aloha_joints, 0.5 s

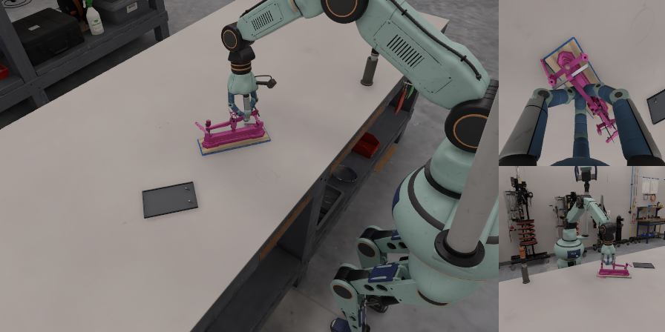R joints -2 47 72 8 61 -84, 558 51 87, -15 11 -98, 15 98 9, 0, tips 0 -9 142, 10 6 144, -4 0 140. Torso joints 253. Base. Camera -14 779 836, 42 -55 -73, -80 -60 -1
[-0.036, 0.817, 1.257, 0.131, 1.063, -1.469, 0.00, 0.000, -0.009, 0.142, 0.010, 0.006, 0.144, -0.004, 0.000, 0.140, 0.253, 0.000, 0.000, 0.000]

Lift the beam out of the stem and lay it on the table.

[-0.035, 0.816, 1.259, 0.132, 1.062, -1.469, 0.16, 0.000, 0.012, 0.128, -0.021, -0.012, 0.116, 0.019, -0.011, 0.119, 0.253, 0.000, 0.000, 0.000]
